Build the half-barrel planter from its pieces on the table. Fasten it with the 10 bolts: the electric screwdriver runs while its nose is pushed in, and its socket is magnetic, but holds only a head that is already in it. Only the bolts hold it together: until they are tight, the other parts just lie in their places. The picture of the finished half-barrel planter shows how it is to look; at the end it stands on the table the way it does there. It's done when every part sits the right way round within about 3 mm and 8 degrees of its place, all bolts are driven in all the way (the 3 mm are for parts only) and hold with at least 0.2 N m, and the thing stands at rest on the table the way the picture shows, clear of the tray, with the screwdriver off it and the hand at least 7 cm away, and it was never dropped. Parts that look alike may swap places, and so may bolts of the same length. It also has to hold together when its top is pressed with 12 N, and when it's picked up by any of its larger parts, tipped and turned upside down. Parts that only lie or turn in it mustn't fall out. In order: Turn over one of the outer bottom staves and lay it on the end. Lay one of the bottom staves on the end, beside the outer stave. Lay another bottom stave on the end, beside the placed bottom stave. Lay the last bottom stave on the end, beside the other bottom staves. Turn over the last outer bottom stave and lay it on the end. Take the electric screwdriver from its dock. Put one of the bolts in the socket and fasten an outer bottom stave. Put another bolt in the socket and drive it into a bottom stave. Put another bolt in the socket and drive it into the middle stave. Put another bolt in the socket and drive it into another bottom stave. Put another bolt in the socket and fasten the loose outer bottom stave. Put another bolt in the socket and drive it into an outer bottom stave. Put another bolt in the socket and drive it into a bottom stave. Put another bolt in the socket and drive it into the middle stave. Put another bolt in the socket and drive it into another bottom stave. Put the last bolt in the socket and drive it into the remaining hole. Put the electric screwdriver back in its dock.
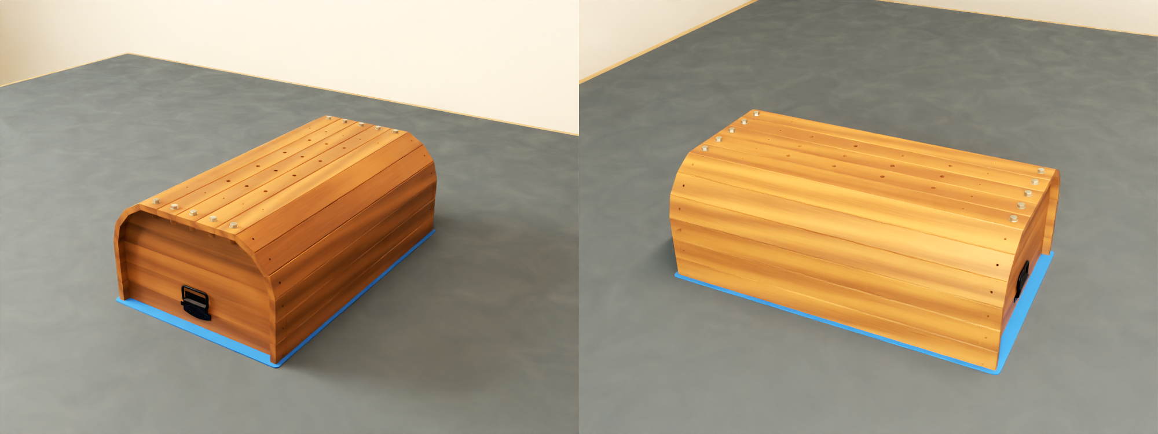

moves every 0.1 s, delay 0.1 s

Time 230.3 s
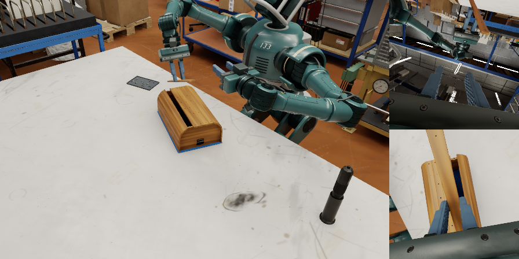C536 R487645529520589459408503462021e485599624 L522607485454501589411500454040e618628453

R497533499521501511500
R498530499515501508500
R499528500509501504500
R500527500505500502500
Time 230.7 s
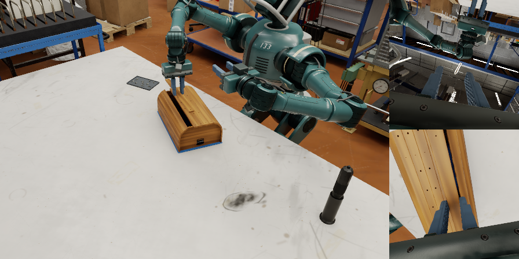C536 R485660529503600493407500464021e490598606 L522607485454501589411500454040e618628453

R500521499502500501500
R501516500
R500510500
R500506501
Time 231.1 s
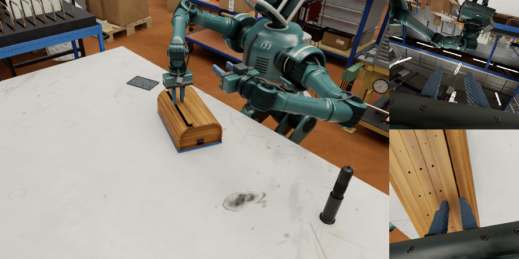C536 R485670529500600501407500464021e490602602 L522607485454501589411500454040e618628453

R499503501
hold
R500500500
hold
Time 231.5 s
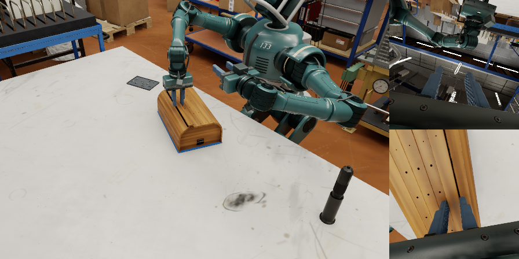C536 R485672529500600500407500464021e489603603 L522607485454501589411500454040e618628453

hold
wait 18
R500501500
R499502500
R499503500
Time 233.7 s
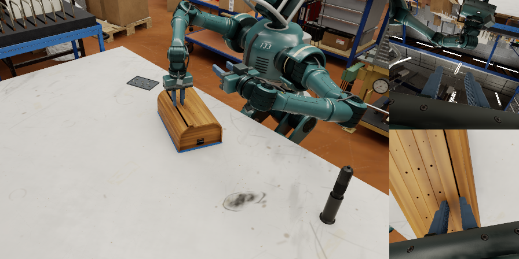C536 R485672529500600500407500464021e489603602 L522607485454501589411500454040e618628453

R498503500
R499503500
R499502500
R500501500
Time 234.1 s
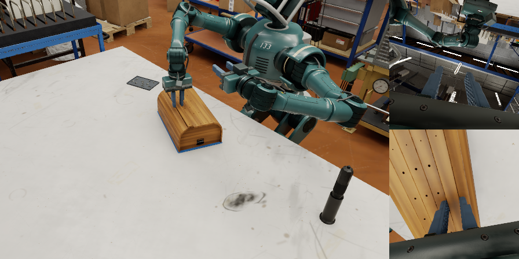C536 R485674529500600500407500464021e489603602 L522607485454501589411500454040e618628453

R500501499
hold
hold
hold
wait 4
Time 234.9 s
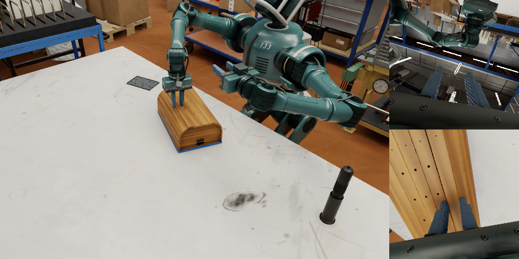C536 R485674529500600500407500464021e489604602 L522607485454501589411500454040e618628453

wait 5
R500500500500500500515
R500500500500500500507
hold
hold
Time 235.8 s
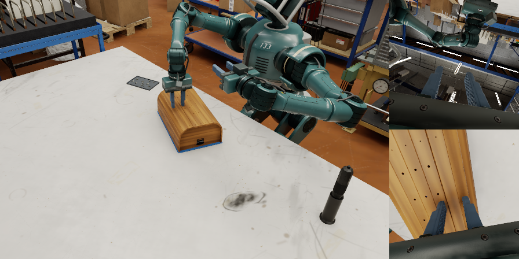C536 R485674529500600500407500464028e489604602 L522607485454501589411500454040e618628453

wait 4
R500498500
R500494501
R500493500
hold
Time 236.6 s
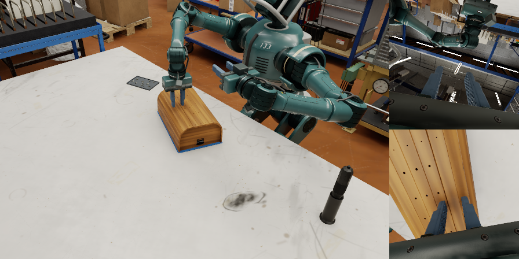C536 R485673529500600500407500464028e489603602 L522607485454501589411500454040e618628453

hold
hold
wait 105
R500497501 L499502499498500499500
R500493501 L499504499496500498522
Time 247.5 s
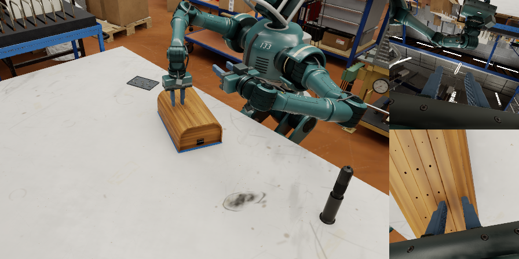C536 R485672529500600500407500464028e489603602 L522607485454501589411500454040e618628453

R499484503 L499507497491500496500
R497475507 L499511495485500494500
R495467513e504483514 L500515493479501492500
R494464518 L500519492475501490500
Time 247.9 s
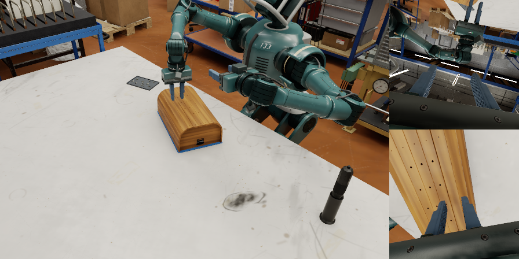C536 R484664531500600500407500464028e490600604 L521611483455518587411499454062e616626453

R493462524 L500522489471501489500e486482502
R491463531 L500524488468502487500
R490467535 L501523487468502487500
R489470536 L501522486470502487500
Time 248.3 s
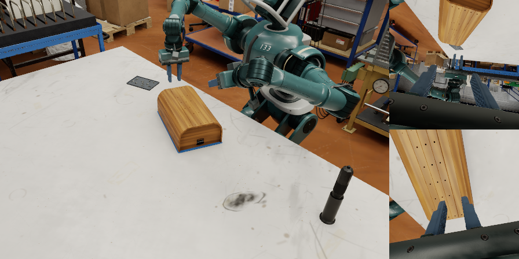C536 R481651540500600500407500464028e491593615 L521619479462554575410495457062e610620454

R490474532e501489529 L502523484470503486500
R491477527 L502523484468503486500
R493483519 L502520484469503486500
R496489512 L502518484471503486500
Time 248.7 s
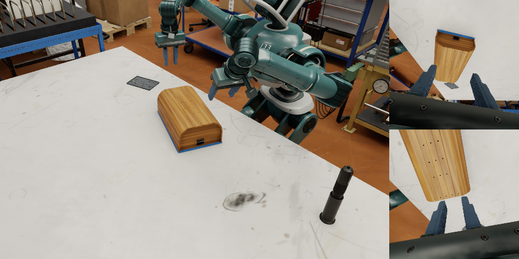C536 R477638554500600500407500464028e491589627 L522629472480590538407495464062e603612456

R498494505 L502515486475503488500
L501512489479503490500
L501508492485502492500
L500505494490501495500
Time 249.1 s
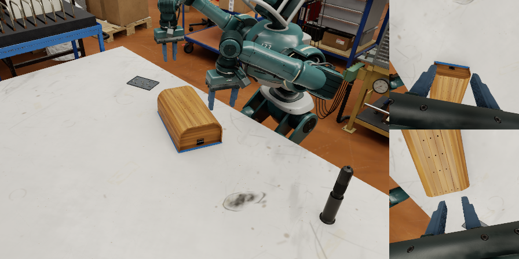C536 R476636557500600500407500464028e491588630 L523635467497600506405499468062e596607458

hold
L500501499
L500500500500500500500
hold
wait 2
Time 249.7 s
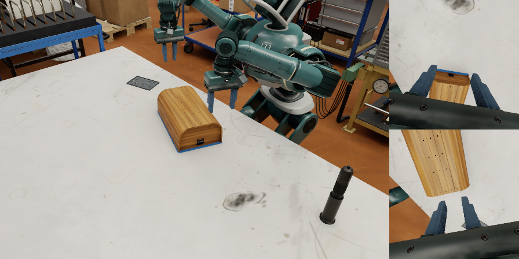C536 R476636556500600500407500464028e491588630 L523636466500600500405500469062e594606459

B499499506
B498497519
B496493535
B495490550
B494488562
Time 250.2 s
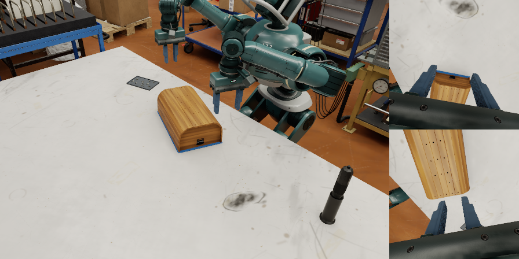C536 R478636552500600500409500459028e490588626 L529636464500600500407500464062e601606461

B493487569
B493486570
B493487567
B494489559
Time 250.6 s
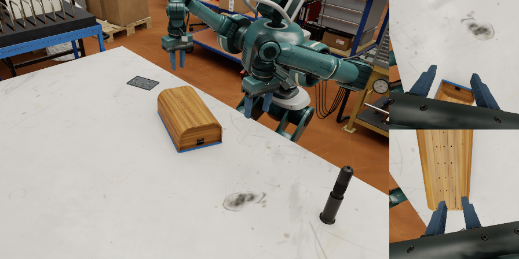C536 R485636539500600500417500445028e484588612 L550636460500600500414500449062e624606471

B495491547
B497494532
B499497515
hold
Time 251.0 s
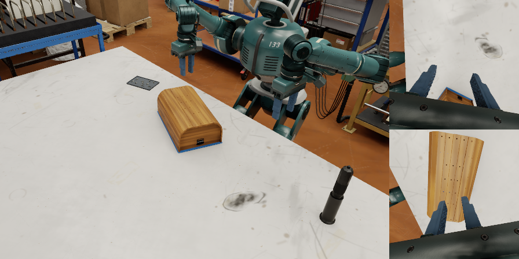C536 R494636527500600500426500432028e481588600 L571636460500600500423500436062e641606481

hold
hold
hold
hold
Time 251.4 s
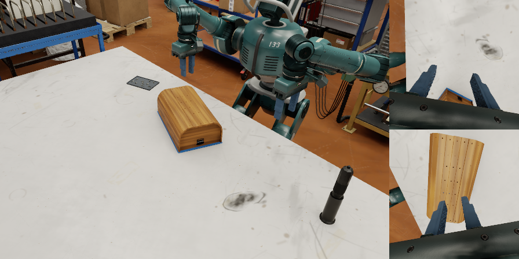C536 R494636526500600500427500431028e481588600 L572636460500600500424500435062e641606481

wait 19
R500498500 L500498500
R500492500e500492500 L500492500e500492500
R500484500e500483500 L500484500e500483500
R500477500e500476500 L500477500e500476500
R500473500e499472500 L500473500e500473500
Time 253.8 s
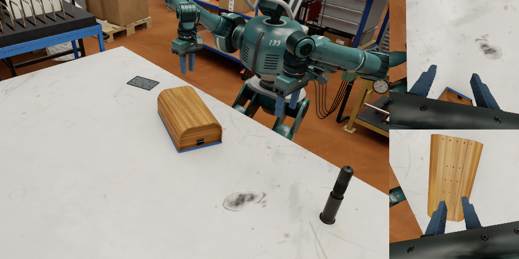C536 R494632526500600500427500431028e481585600 L572632460500600500424500435062e641602481

R500469500e499469500 L500469500e500469500
R500467500e498466500 L500467501e501466499
R500467500e497464499 L500467500e501465498
R500469500e495464499 L500469500e502467496
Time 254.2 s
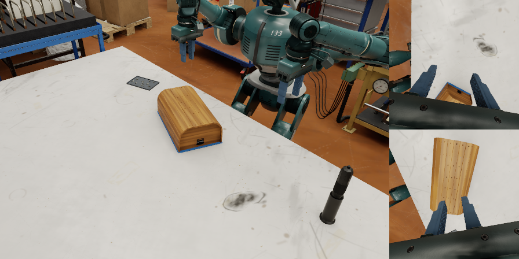C536 R494621526500600500427500431028e482573600 L572621460500600500424500435062e640590482

R500472500e493466499 L500472500e502470495
R501477500e491469498 L500477500e503474494
R500483499e491475498 L500483500e503480493
R500491499e491483498 L500491500e503488493
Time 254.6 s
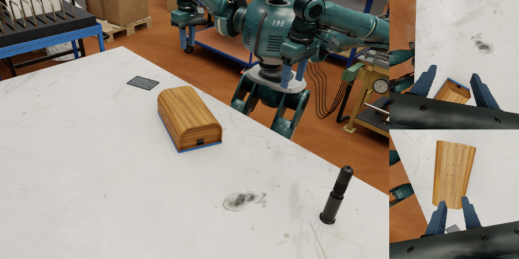C536 R495608526500600500427500431028e483562600 L572608461500600500424500435062e640578483

hold
hold
hold
hold
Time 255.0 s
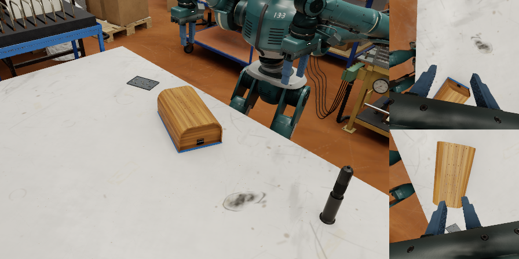C536 R495606526500600500427500431028e482558600 L572606461500600500424500435062e641575482

hold
hold
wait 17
L501501498500499500500
L503503495500498500500
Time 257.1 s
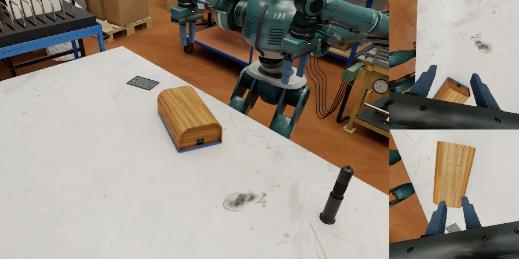C536 R495605526500600500427500431028e482558600 L572605461500600500424500435062e641575482

L507506490500495500500
L513511483500491500500
L519515476500487500500
L523518469500485500500
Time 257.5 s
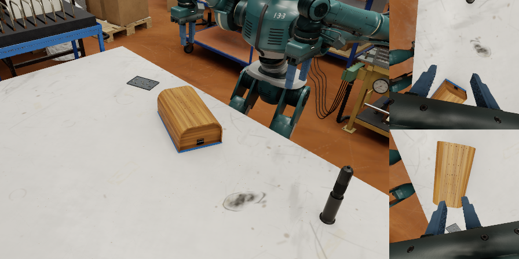C536 R494605526500600500427500431028e482558600 L575608457500600500429500430062e643577481

L526519464500483500500
L529523460500481500500
L531524458500480500500
L531525456500479500500
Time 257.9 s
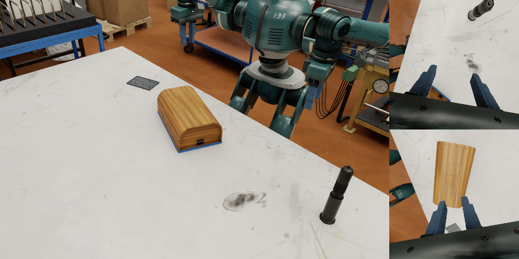C536 R495605526500600500427500431028e482558600 L586616442500600501448500414062e647582481

L530523457499480499500
L528524461499481499500
L526526465499484500500
L523532469499486500500e495508497
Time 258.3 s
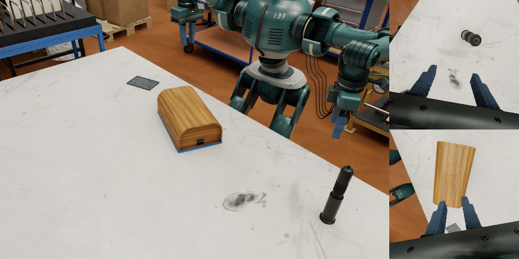C536 R495605526500600500427500431028e482558600 L597625426500600501472501404062e648586480

L519537473499490500500
L513541480500494500500
L508544487500497500500
L504544494
